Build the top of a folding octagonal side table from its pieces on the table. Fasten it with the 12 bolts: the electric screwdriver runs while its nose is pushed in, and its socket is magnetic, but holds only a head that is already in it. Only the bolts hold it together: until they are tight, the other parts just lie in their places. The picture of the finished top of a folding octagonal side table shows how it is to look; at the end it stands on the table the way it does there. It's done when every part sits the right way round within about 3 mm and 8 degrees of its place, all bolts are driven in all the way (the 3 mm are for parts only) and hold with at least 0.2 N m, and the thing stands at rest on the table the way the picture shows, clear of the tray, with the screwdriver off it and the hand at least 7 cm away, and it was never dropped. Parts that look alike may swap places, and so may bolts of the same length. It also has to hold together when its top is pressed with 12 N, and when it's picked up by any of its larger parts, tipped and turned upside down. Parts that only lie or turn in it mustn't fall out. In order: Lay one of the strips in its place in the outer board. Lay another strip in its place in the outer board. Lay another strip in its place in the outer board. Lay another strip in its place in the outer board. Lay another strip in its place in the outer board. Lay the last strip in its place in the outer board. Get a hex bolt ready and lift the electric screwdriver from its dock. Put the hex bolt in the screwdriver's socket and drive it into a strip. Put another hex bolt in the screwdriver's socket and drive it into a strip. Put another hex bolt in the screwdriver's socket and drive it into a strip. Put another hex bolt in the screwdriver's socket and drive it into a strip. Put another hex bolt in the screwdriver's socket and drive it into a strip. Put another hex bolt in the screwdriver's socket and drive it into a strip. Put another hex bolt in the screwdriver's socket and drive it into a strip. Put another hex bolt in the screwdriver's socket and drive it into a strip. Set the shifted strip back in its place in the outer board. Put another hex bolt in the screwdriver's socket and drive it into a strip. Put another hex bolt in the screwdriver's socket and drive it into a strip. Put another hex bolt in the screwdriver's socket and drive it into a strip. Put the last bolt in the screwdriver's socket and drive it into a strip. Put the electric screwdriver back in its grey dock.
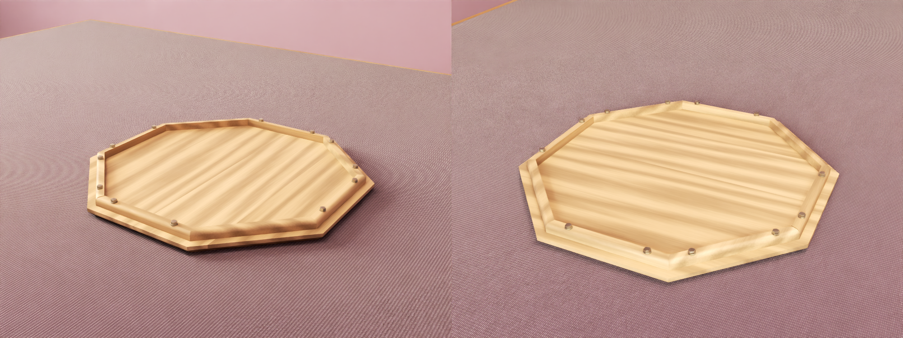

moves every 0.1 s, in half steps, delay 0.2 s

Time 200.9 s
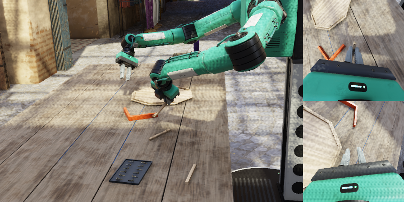C518 R465618708488567427431441457024e556582790 L513623633511569572567548443008e569558532

R543486471460480541500 L458480595549524533500
R546490471461484543500 L456482596550520535500
R545492470462486545500 L454484592549516538500
R543494466464490544500 L454484590547512537500e465588580
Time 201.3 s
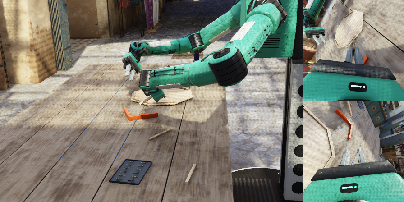C518 R471616703486542410456416467024e564593790 L504619651514546588544577453008e561570540

R537492461466494540500 L461482588544510536500e474590587
R530492458472496534500 L466482578539506532500e487590588
R522494456480498524500 L474486561532502525500
R512496462488498515500 L481490542523500519500e500554564
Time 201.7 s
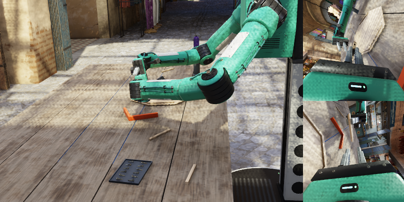C518 R479614696484512402487401490024e575608784 L493616670515517597516597481008e555589557

R505500474 L489492528515500512500e502540548
R500500486 L495496515506500506500
hold
R502496499
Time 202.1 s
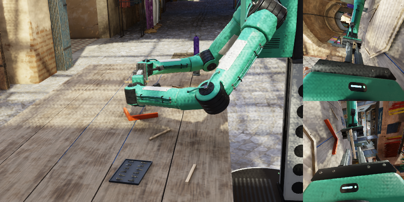C518 R482614688485500401500400500024e577614776 L488614681515500599501600500008e554602571

hold
L501498502
hold
hold
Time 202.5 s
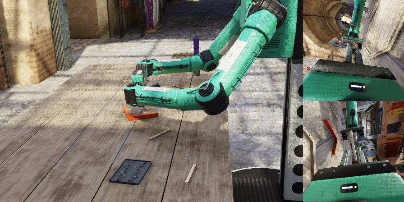C518 R482614687485500401500400500024e576614776 L488614681515500599500600500008e554602571

L503498501
hold
hold
hold
L503498501501500502500
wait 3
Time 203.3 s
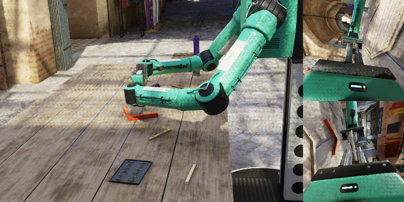C518 R482614687485500401500400500024e576614776 L488614681515500599500600500008e554603571

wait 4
R500498496
R496498490
R495498484502502499500
R497498483
R499498484500500500500
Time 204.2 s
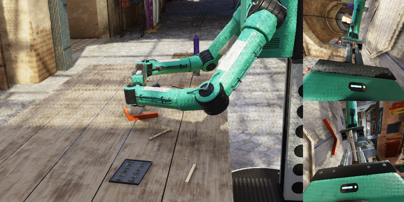C518 R481614686485501401500400500024e576614775 L488614681515500599500600500008e554603571

R500498486
R500498488
R499496491
R501496494
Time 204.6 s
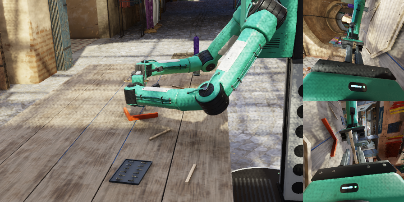C518 R480614682485501401499400499024e574614773 L488614681515500599500600500008e554603571

R501496497
hold
hold
R503498501500500500476
